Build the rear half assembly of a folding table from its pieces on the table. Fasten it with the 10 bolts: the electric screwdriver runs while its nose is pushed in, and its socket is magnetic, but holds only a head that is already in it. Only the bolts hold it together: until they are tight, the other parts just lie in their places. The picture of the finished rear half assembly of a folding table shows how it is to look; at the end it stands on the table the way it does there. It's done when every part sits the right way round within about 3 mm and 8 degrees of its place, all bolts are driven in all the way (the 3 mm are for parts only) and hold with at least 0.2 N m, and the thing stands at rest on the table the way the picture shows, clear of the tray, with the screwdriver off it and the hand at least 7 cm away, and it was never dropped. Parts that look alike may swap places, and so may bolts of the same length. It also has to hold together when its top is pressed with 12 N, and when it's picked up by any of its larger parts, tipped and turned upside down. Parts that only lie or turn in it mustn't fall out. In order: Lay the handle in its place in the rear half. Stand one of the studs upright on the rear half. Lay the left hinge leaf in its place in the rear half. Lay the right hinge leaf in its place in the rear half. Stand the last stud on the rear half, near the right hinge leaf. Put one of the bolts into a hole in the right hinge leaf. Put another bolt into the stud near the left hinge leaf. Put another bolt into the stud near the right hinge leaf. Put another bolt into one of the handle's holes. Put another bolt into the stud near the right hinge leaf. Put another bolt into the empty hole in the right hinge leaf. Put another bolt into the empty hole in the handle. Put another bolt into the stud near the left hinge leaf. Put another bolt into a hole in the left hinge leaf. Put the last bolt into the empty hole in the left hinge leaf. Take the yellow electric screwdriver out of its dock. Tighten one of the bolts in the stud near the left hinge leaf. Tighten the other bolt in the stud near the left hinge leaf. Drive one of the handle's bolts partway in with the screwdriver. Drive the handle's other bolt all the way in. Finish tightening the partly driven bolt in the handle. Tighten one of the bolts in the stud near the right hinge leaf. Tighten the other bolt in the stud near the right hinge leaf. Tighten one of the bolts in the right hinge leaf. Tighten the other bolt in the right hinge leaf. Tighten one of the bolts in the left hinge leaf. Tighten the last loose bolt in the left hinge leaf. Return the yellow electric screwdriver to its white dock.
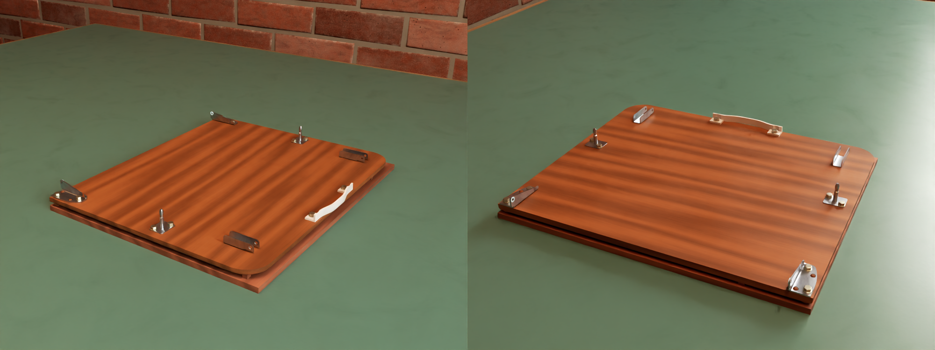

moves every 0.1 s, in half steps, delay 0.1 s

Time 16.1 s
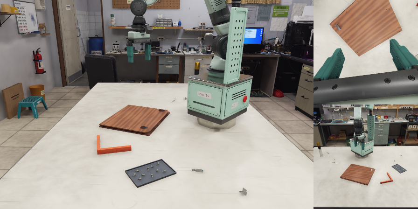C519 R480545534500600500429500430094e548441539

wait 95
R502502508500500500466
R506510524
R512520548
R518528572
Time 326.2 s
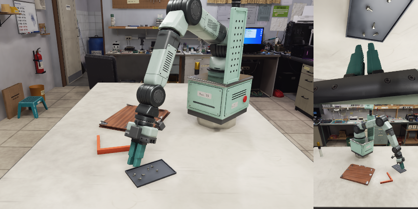C519 R482611417475589461584500446012e524492478

R498514501470502520500
R500512500470502520500e463530524
R499508498471502518500
R500508500474502516500
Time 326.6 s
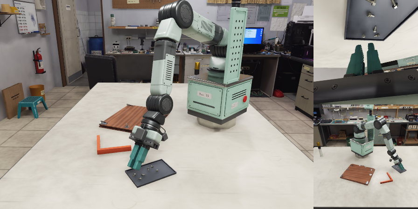C519 R482614417462574444583500444012e517496483

R502508499478502514500
R500510500485502510500
R501512502490500507500
R500514500494500506500
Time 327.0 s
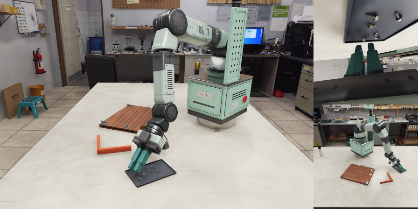C519 R482615417455562435582500443012e512503485

R500516500
R500510500
hold
hold
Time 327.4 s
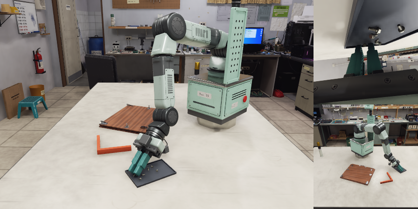C519 R482618417454559434582500443012e511507485

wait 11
R500500500500500500497
hold
hold
R500500500500500500497
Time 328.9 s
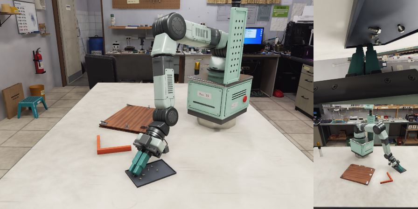C519 R482618417454560434582500443008e511507485

hold
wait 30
R500494500
R500480500503500496500
R499472498510500493500
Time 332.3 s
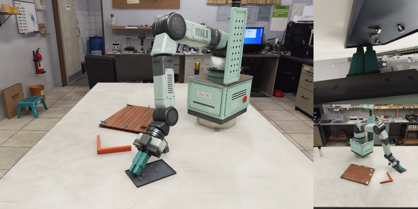C519 R482618417454560434582500443006e512506485

R496476497520500487500
R497484499527500483500
R500484500530500480500
R498482501532500479500
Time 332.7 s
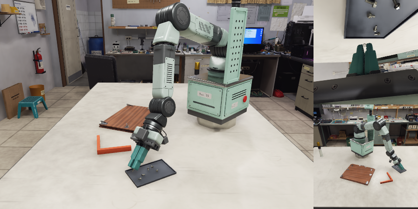C519 R481613417460572443582500443006e516497484

R497480504532500479500
R497482515530500480500
R493484538530498480500
R486486562528494480500
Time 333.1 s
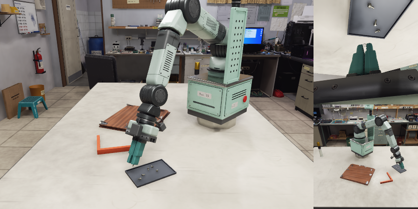C519 R481609419473588461583500444006e524490479

R480490586527492483500
R478496603527492483500
R478500607527490483500
R476500608526490486500
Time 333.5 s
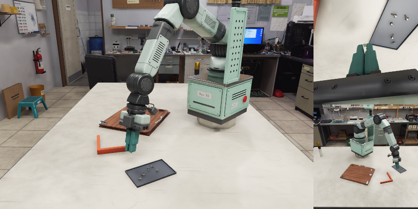C519 R477606436487597479585500448006e521486484

R476502608526492486500
R475504611528492485500
R475508611528490485500
R476508608529490487500e482518512
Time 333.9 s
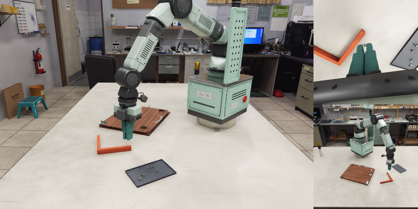C519 R472607460499600498589500454006e516486491

R475508606529492487500
R473508603527492488500
R476510599526492489500
R479512588524492490500
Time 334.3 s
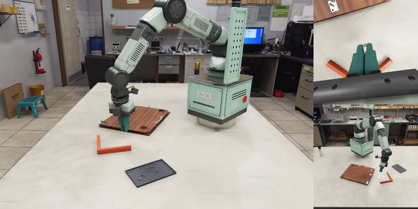C519 R467608483509598519592500460006e511490495

R481508571520494494500
R486506555515494494500
R491504539512496496500
R496504522
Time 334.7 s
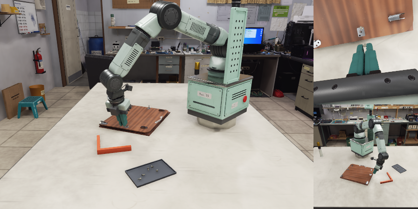C519 R464610498513594532593500464006e508495497

R497502511
hold
hold
hold
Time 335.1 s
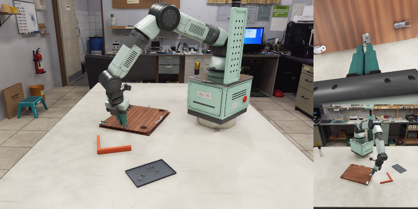C519 R463610502514592536594500465006e507496497

R502500499502500499500
hold
hold
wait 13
R500510504
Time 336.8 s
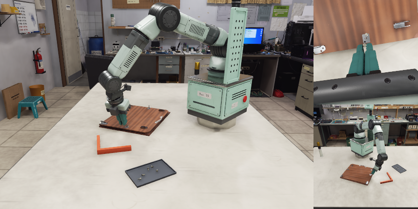C519 R463611502514592537594500465006e507496497

R502520508
R502524508
R502520504
R501514502
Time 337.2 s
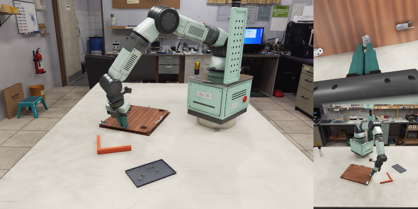C519 R463614503514592537594499465006e506498497

R500508500
R500504500
R500504500
R500504500
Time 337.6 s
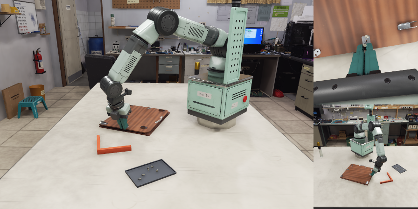C519 R463616503514592537594500465006e506500497

R500504500
hold
hold
hold
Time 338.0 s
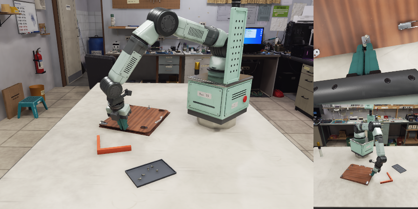C519 R463617503514592537594500465006e505500497

hold
hold
hold
Re491496521
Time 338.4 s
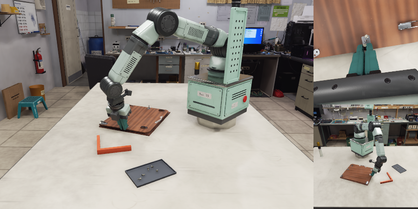C519 R463617503514592537594500465006e505500497

hold
hold
R502502499
hold
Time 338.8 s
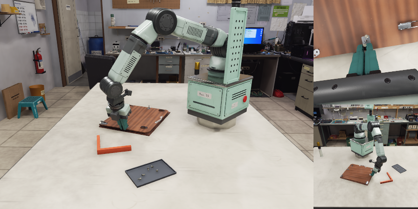C519 R463617503514592537594500465006e504500499

R500504500
hold
R498502501
hold
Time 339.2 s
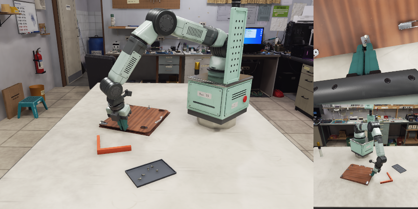C519 R463617503514592537594500465006e504500499

hold
hold
Re498498508
hold
